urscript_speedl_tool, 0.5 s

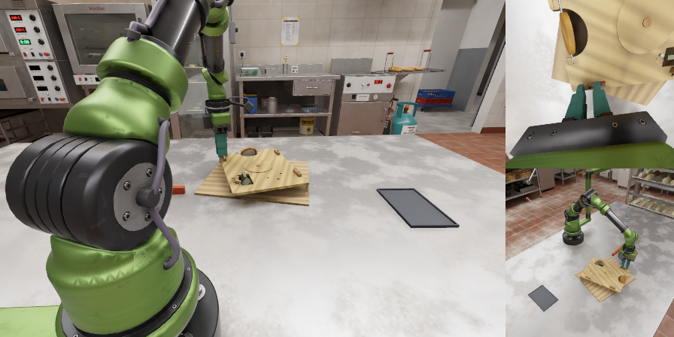R -98 256 669, 0 100 0, 30 0 -95, 17. Camera 314, -1 43 90, 100 1 0

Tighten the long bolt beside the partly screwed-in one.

speedl(in_tool([0.001, 0.003, -0.001, 0.01, 0.00, -0.67]), a=5)
rq_move(218)
